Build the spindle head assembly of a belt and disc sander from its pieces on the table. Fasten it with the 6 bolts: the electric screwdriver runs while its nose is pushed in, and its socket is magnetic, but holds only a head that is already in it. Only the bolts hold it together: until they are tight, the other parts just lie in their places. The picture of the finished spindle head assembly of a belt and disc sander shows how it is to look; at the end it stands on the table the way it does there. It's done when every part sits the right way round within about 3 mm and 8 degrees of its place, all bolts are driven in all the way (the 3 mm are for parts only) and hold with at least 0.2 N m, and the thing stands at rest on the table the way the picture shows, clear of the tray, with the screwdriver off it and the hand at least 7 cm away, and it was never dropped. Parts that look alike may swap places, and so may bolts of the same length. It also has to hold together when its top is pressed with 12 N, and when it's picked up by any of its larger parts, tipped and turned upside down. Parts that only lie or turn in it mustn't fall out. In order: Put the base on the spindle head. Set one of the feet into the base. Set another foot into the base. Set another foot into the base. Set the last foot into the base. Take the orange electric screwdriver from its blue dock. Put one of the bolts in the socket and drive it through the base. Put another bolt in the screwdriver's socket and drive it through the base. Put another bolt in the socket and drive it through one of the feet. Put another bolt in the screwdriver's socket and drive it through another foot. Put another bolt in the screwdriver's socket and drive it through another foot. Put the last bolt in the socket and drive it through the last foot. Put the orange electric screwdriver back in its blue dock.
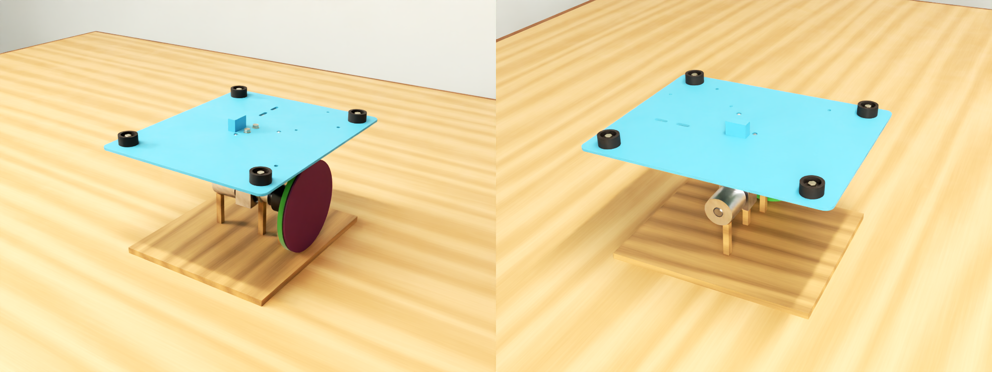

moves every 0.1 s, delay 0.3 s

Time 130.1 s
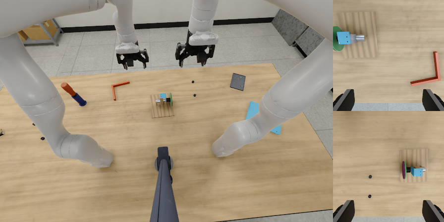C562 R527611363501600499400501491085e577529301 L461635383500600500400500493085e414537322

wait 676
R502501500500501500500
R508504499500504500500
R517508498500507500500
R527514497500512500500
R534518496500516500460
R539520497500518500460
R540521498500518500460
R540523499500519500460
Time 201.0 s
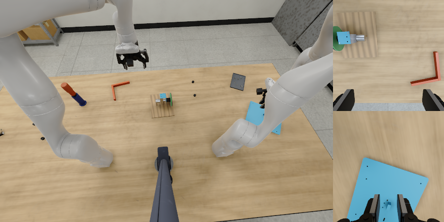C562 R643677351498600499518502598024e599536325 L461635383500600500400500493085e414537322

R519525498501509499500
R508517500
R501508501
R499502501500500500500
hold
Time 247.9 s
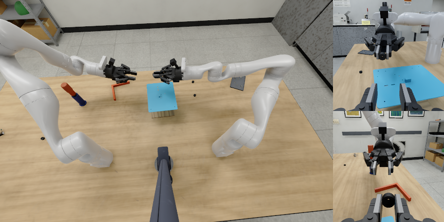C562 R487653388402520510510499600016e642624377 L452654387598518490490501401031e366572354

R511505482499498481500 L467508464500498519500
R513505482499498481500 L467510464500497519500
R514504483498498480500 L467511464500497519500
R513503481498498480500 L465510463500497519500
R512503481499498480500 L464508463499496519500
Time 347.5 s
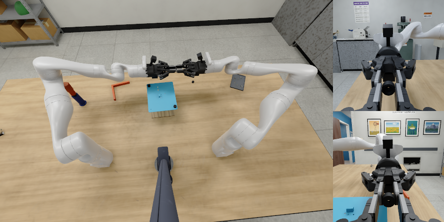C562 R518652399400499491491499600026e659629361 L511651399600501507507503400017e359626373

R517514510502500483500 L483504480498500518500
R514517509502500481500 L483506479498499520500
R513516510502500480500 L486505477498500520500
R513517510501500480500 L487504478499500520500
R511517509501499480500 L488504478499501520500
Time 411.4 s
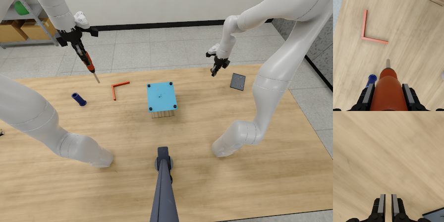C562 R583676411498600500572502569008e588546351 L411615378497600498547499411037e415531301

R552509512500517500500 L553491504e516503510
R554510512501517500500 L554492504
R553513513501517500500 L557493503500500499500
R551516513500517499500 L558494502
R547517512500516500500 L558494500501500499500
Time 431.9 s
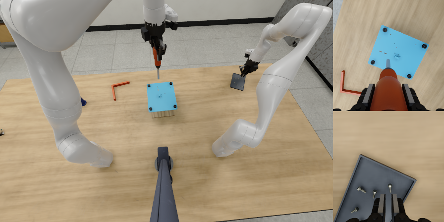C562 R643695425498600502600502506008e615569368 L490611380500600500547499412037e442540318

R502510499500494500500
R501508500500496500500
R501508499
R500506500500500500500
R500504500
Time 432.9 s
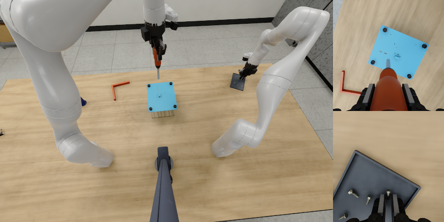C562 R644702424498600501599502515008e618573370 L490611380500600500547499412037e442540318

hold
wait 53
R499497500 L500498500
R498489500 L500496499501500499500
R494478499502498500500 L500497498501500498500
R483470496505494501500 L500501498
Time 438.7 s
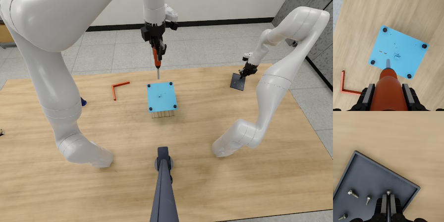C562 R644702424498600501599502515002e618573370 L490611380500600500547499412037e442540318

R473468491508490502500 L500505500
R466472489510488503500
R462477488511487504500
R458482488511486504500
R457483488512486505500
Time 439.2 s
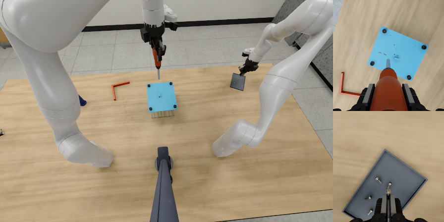C562 R636689422496600509597501526002e615562361 L490612379502600500547499412037e440539317

R458484487511485506500
R459485486511485507500
R458487487511486508500
R457490487510486508500
R457491487510485509500
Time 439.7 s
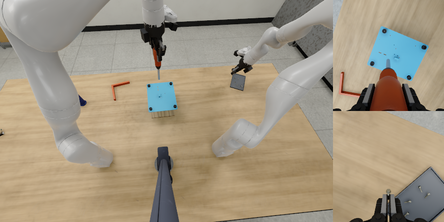C562 R614680416484595527587500550002e615548342 L490612379502600500547499412037e440539317

R457491487509485509500
R457492487509486510500
R456492488508486510500
R456493486508485511500
R456493485507485512500
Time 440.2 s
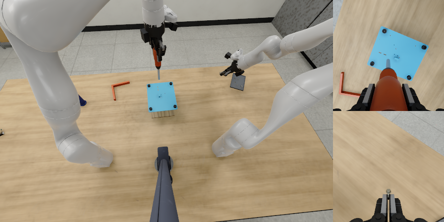C562 R591674410464586536570500571002e625547328 L490612379502600500547499412037e440539317

R458492486507486512500
R458491488506486512500
R457491487506485512500
R457491486505485512500
R458491486505485512500
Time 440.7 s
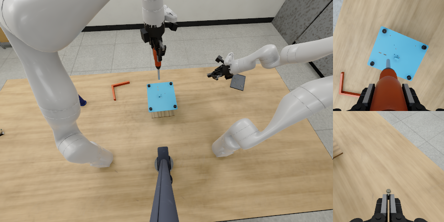C562 R569670403440572534550500587002e643558324 L490612379502600500547499412037e440539317

R458491486504485513500
R457492486503486513500
R457491487502486512500
R456491488502485512500
R455490487501485513500
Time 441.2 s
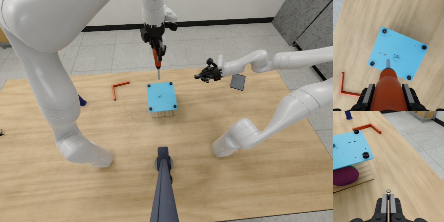C562 R546666396418554521524500597002e657577331 L490612379502600500547499412037e440539317

R455490484500486513500
R455490483500486513500
R453492483500486512500e483543543
R452493482499486512500
R452493484499488510500
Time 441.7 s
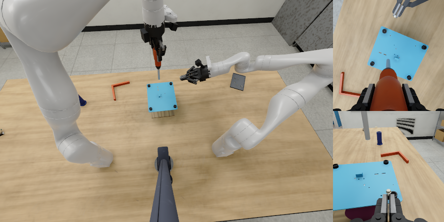C562 R522661389406534498498500600002e660599350 L490612379502600500547499412037e440539317

R458495488499491508500
R469498493499496504500
R482500497
hold
hold
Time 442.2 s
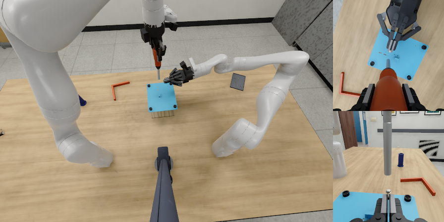C562 R498658381404517477477499597002e647620372 L490612379502600500547499412037e440539317

R501500501
hold
hold
hold
hold
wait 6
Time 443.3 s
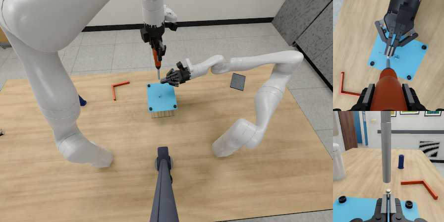C562 R495658381404516478478499597002e644622375 L490612379502600500547499412037e440539317

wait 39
L500500500
L502501501
L503502502
L504503502
L503503501
L502502501
L501502500
L500502500
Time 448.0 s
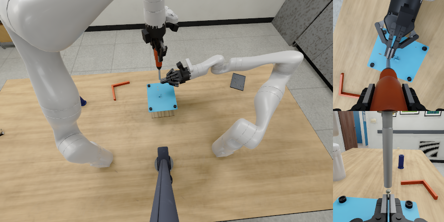C562 R495658381404516478478499597002e644622375 L491613380502600500547499412037e441539318

L500502500500499500500
R500499500 L500500500500492500500
L500500500500485500500
L500500500500482500500
L500500500500482500500
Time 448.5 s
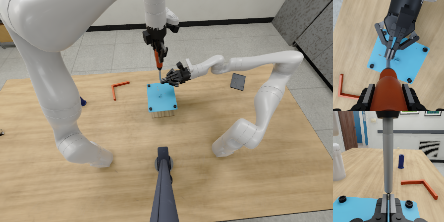C562 R495658381404516478477499597002e644622375 L491615380502600501548499412037e441540318

L500500500500482500500
L499500501499482500500
L499501501499482500500
L499501500500482500500
L499500500500482500500
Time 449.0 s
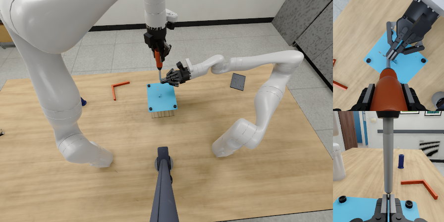C562 R495658381404517478477499597002e644621375 L491614380502600501574499433037e442540317

L501500499500482501500
L501501501499482501500
L501500500500483501500
L499500500500482500500
L498500500500482499500
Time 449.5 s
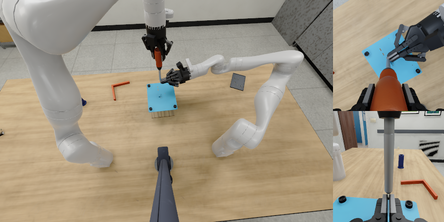C562 R495658381404517478477499597002e644621375 L491615380502600501592498461037e443540316

L499499500500482500500
L499499501499482500500
L501499499500482501500
L500499500500482501500
L499499499500482500500
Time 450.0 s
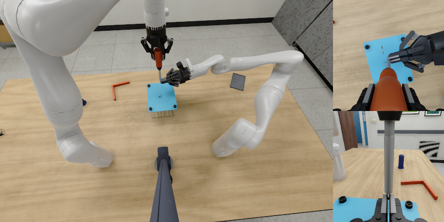C562 R495657381404516478477499597002e644621375 L490615380502600501600498493037e445540315

L499500501499488500500
L499499501499501500500
L501500500500513501500
L499500500500518500500
L501500500500519501500
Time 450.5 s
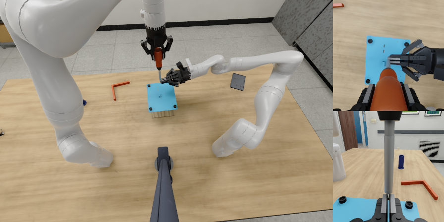C562 R495657381404516478478499597002e644622375 L490615380502600501598498520037e446540314

L499500500500518500500
L500500499501518500500
L499499500500518500500
L501500500500518501500
L501500500500518501500
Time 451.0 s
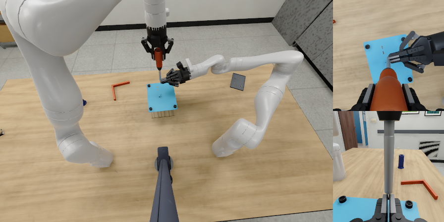C562 R495658381404516478477499597002e644622375 L491615380502600501599498488037e445540316

L500500500500518500500
L500500500500518500500
L500500500500518500500
L500499498501518500500
L500500500500518500500
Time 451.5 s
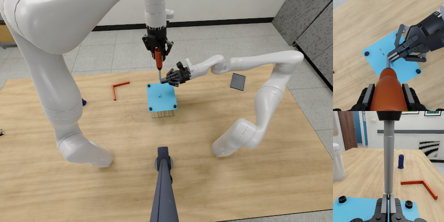C562 R495658381404517478478499597002e644621375 L491615380502600501590498456037e443540317

L499499500500518500500
L501500500500518501500
L500500498501518500500
L500500500500518500500
L500500500500517500500
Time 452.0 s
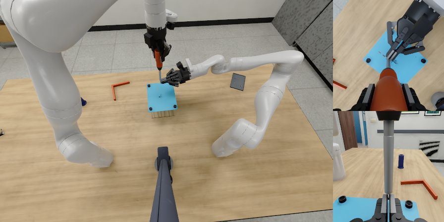C562 R495658381404517478478499597002e644621375 L491615380502600500570499429037e442540318

hold
L500500500500496500500
L500500500500486500500
L500500500500485500500
L500500500500492500500
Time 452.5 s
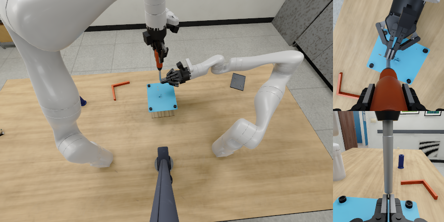C562 R495658381404516478478499597002e644621375 L491615380502600501551500414037e441540318

hold
hold
hold
Le486501513
hold
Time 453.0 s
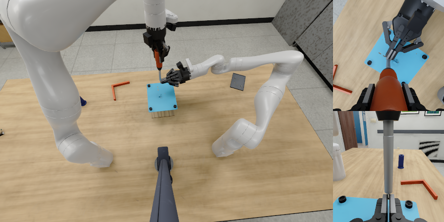C562 R495658381404516478478499597002e644621375 L491615380502600500564499423037e441540318

hold
hold
hold
hold
hold
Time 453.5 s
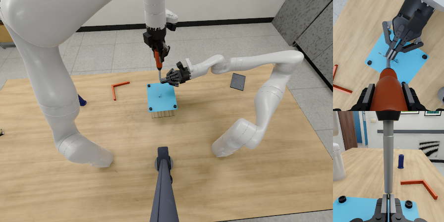C562 R495658381404517478478499597002e644621375 L491615380502600500564499423037e437540321

hold
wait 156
R500500500500500500514
R500500500500500500504
hold
hold
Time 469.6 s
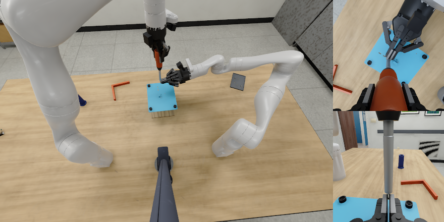C562 R495658381404517478478499597002e644621375 L491615380502600500564499423037e437540321

hold
hold
R505500501
R513500504
R526502507500503498500
R536505508501507495500
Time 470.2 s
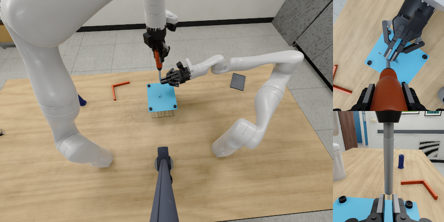C562 R495657381404517478477499597010e644621375 L491615380502600501564499423037e437540321

R542507509501512492500e530467460
R543506510501515490500
R542506510501516489503 L500502498
R540507511500516488503 L501508494
R538509511499516488503 L501516488
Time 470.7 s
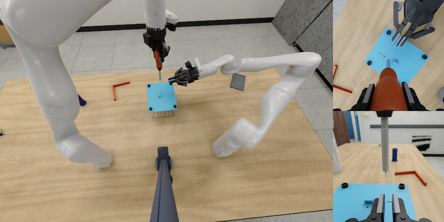C562 R509659384403523488487500599010e655614363 L491615380502600501564499423037e437540321

R537508510499516488503 L502523482
R536508509498516489503 L502527480
R536509508497516489496 L502529481
R536509508497516489500 L500524486
R534508508496515489500 L501518492
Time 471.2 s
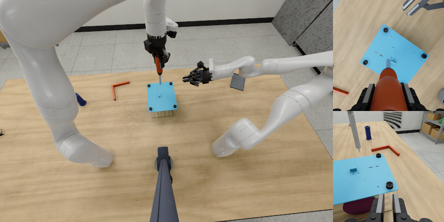C562 R531663389411542515517500599013e662592341 L491622376502600501564499423037e436538318

R534508508495516489500 L501510497
R536508509495516489500 L501504499
R537508508494516490500
R537509507494516490500
R535509505493516491500
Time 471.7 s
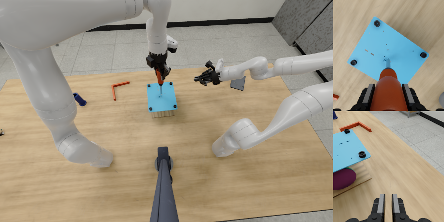C562 R550667393428560535544500590009e655571326 L492634370502600501564499423037e435537316

R535509506493516491500
R535508507492516491500
R533507507491516492500
R532507507491516493500
R532507507491515493500
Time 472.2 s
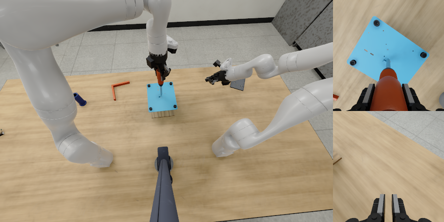C562 R569672396452575545569501573009e639553319 L492634370502600501564499423037e435537316

R531506506491514493500
R531504505491514494500
R531504505491514495500
R531506506490515495500
R532509506490515495500
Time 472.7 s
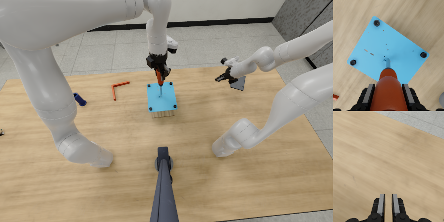C562 R586676399474587542586501551009e616541323 L492634370502600501564499423037e435537316

R533510506489515496500
R535511505488516496500e476507531
R534510506488516497500
R533512505488516498500
R534514506488516498500
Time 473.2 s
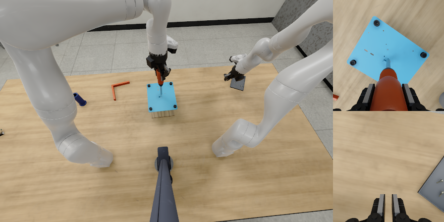C562 R603679402490594531597502525009e600539333 L492634370502600501564499423037e435537316

R535517506488515499500
R535521507488515500500
R532524506489514501500
R520524505493509500500
R510521502497505500500
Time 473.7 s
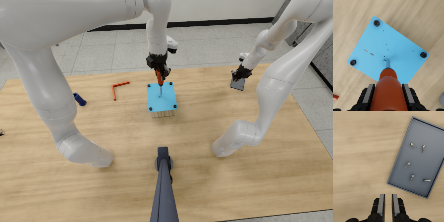C562 R621685405499599513600502496009e596547350 L492634370502600501564499423037e435537316

R502514501
hold
hold
hold
hold
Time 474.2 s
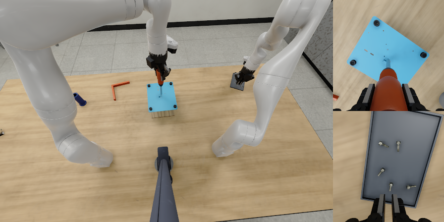C562 R630696407498600501598502481009e600558364 L492634370502600501564499423037e435537316

hold
hold
hold
hold
hold
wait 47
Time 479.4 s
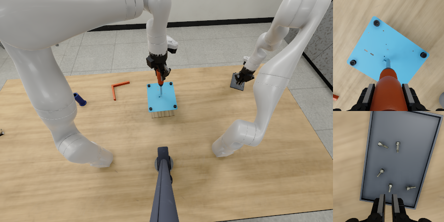C562 R630696407499600502598502481009e600558363 L492634370502600501564499423037e435537316

hold
hold
hold
hold
hold
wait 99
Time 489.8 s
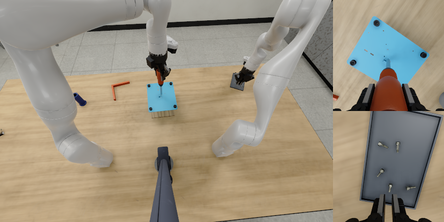C562 R630696407499600502598502481009e600558363 L492634370502600501564499423037e435537316

hold
hold
hold
hold
hold
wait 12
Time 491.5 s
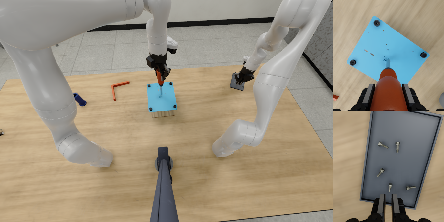C562 R630696407499600502598502481009e600558363 L492634370502600501564499423037e435537316

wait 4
R500501500500501500500
R500504499500505500500
R500508498500510500500
R500510498500510500500
R500510499500508500500
R500509500
R499507500
